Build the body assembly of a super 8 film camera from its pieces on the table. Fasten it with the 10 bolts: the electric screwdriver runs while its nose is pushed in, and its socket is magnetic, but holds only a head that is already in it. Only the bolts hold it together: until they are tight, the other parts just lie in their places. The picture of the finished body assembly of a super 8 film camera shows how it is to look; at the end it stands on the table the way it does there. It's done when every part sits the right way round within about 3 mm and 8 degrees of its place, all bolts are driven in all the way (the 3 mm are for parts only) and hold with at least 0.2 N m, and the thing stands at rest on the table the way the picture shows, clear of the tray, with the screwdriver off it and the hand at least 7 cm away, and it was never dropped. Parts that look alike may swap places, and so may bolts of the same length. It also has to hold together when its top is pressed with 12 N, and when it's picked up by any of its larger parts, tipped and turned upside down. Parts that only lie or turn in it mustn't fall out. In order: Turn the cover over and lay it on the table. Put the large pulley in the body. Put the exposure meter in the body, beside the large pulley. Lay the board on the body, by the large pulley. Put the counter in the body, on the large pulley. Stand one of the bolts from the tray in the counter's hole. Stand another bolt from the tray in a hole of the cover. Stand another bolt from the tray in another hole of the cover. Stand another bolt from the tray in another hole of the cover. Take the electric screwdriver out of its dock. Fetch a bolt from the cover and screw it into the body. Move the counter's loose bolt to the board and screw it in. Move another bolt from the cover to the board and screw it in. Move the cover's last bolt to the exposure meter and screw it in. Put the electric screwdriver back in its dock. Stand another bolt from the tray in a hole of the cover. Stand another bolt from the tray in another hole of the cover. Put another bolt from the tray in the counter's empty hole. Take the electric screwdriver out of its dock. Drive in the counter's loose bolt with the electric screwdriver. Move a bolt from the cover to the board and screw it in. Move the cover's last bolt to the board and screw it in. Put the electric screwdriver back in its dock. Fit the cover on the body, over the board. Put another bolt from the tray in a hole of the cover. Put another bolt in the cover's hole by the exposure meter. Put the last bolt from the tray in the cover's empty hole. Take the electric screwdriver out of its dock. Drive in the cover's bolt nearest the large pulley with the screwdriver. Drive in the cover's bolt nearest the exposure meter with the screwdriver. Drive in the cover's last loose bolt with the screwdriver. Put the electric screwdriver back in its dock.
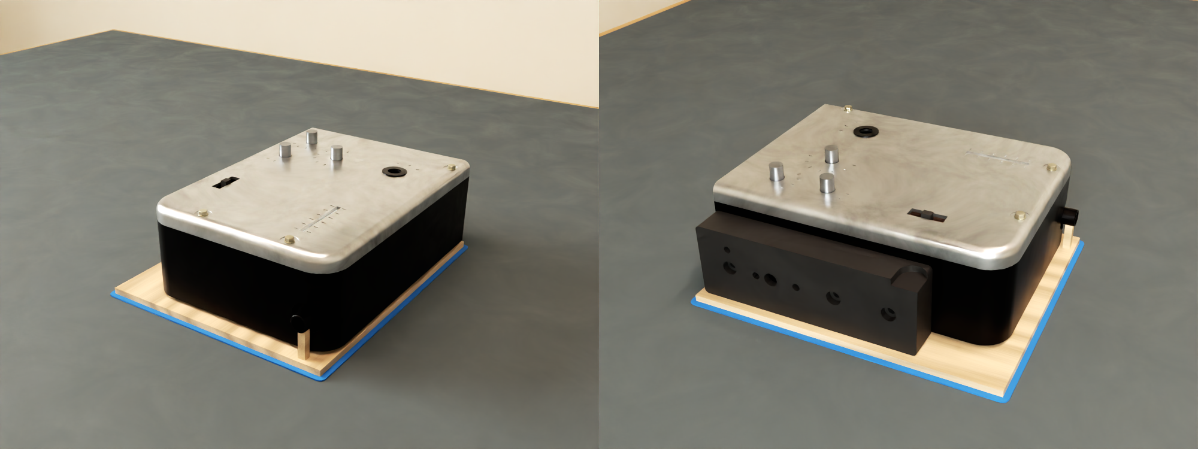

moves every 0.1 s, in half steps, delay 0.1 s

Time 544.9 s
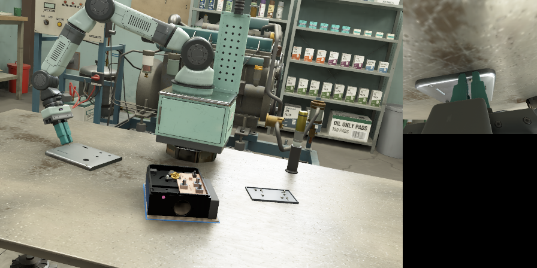C515 R401622611546585473549501587010e417504636

R497444501500500500504
R497424501
R496414500
R498420499e527446507
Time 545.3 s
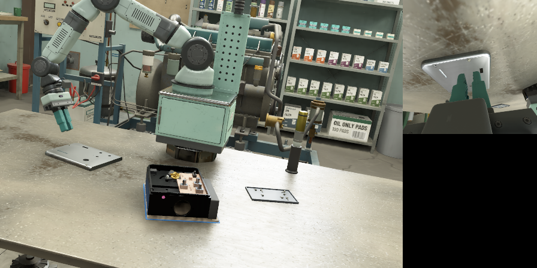C515 R400607611546585473549501587014e421492636

R498432499
R500456500
R500476500
hold
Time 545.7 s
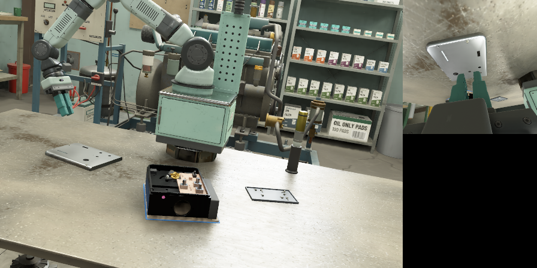C515 R400597611546585473549501587014e425485637

R500498500500500500503
hold
hold
R500502500500498500495
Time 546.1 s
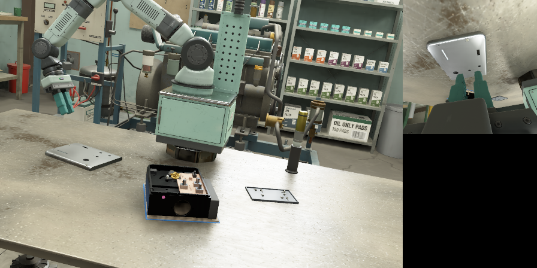C515 R400597611546585473549501587017e425485637

hold
R500500500
hold
hold
hold
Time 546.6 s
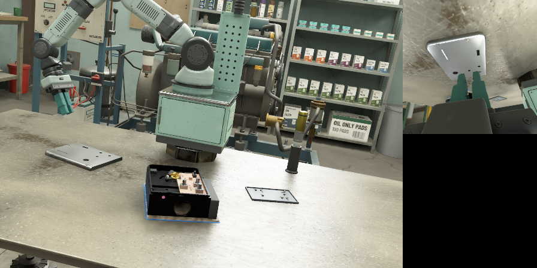C515 R400597611546585474548501588012e425485637

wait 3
R501500498
R503500493498496499500
R505500483497488501500
R510500472494480504500
R515500459491470505500e502498468
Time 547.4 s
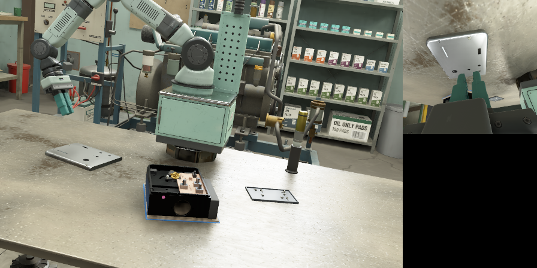C515 R401597606547585476538505592012e425485635

R522500446489460506500
R528502434486450507500e507498447
R536502424484442508500
R546500415480434507500e515498433
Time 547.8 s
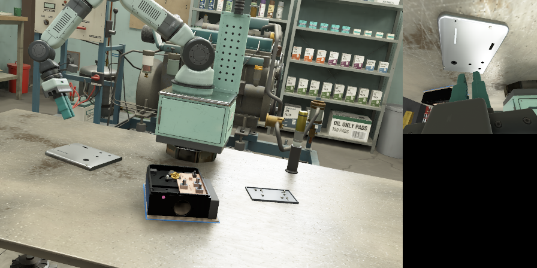C515 R408597592550585486499517599012e427485625

R555500410478426506500e521498424
R564502403475418507500e528498418
R575502403472412506500e532498418
R587500400471406503500e540498415
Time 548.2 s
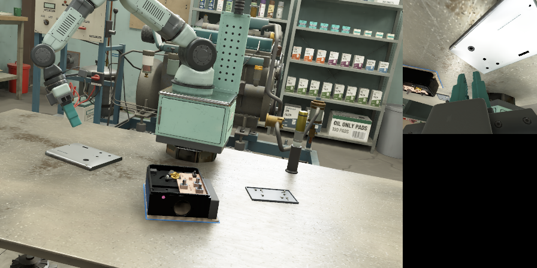C515 R421597574551586499449531580012e432484608

R599500398470400500500e550498412
R611500401468394498500e557498411
R619500411467392495500e566498415
R633500415467386491500e576496417
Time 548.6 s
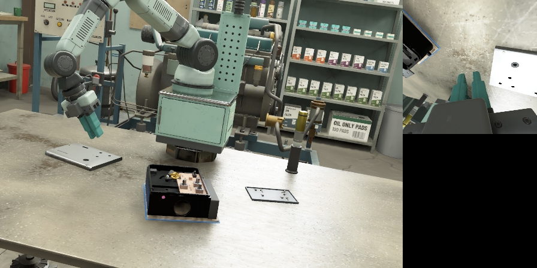C515 R445597553546587517411544511012e445484589

R636500429469388487500e580498423
R648500436469382485500e589498427
R652500447471382481500e595496433
R651500461474384480500e597498443
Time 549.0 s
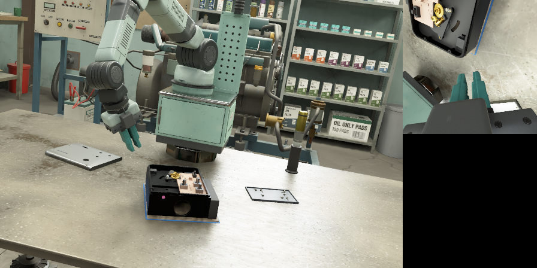C515 R475597539534588533443547433012e463483573

R657500472475384477500e602496452
R651500485480388476500e600496462
R650500498482388475500e604498470
R646500509485390474500e602496478
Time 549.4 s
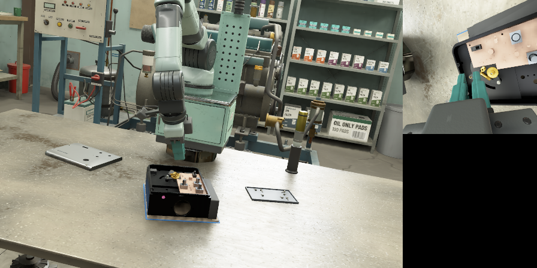C515 R508597536517590541523536410012e486483564

R640498517487396475500e599496487
R631498524490402476500e594496494
R621500531492406477500e590498498
R610500537494412478500e581498503
